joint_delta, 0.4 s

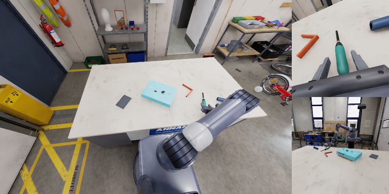R joints 64 82 76 124 48 21, 445 -480 37, 83 -31 -46, -35 -94 0, 58. Torso joints 586. Base. Head -6 54. Camera 13 144 843, 59 -6 -81, -10 -99 0

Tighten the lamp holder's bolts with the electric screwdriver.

R493514480503494505500
